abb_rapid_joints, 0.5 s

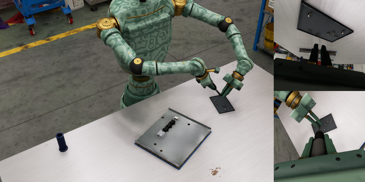R joints 80 1 -78 63 -111 73 -25, 537 137 194, 0 58 -82, 86 -42 -29, 29. L joints 73 45 -93 63 -67 68 -114, 538 237 69, 0 -68 -73, 100 -1 1, 9. Torso joints 330. Base. Camera 1606 -897 1380, -68 36 -64, 51 86 -5
T_ROB_R: MoveAbsJ [80.5,0.9,-78.4,62.7,-111.3,72.8,-24.6], vmax, fine, tool0;
T_ROB_R: g_MoveTo 29.4;
T_ROB_L: MoveAbsJ [73.2,44.8,-93.1,63.2,-66.7,68.2,-113.6], vmax, fine, tool0;
T_ROB_L: g_MoveTo 9.4;
Set_torso [329.7];
Set_base [0.0,0.0,0.0];

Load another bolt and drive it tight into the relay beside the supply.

T_ROB_R: MoveAbsJ [86.2,8.8,-81.3,70.6,-111.3,80.6,-24.4], vmax, fine, tool0;
T_ROB_R: g_MoveTo 0.3;
T_ROB_L: MoveAbsJ [81.0,38.6,-102.5,60.7,-81.1,66.9,-104.6], vmax, fine, tool0;
T_ROB_L: g_MoveTo 9.7;
Set_base [0.0,0.1,0.0];
